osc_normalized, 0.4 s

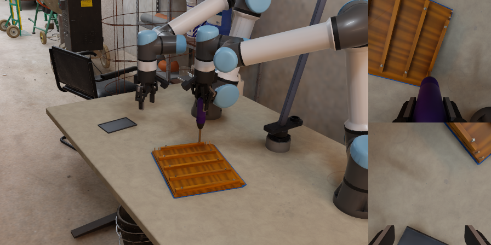R 423 -359 910, 0 0 -100, 84 54 0, 85. L 307 -134 970, -7 -11 -99, 7 -99 11, 36. Camera 1157 989 1547, -51 -75 -43, -83 55 4

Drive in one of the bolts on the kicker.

[0.000, 0.000, 0.000, 0.000, 0.000, 0.000, -1.00, -0.002, 0.000, 0.000, 0.009, 0.005, 0.109, 0.39]
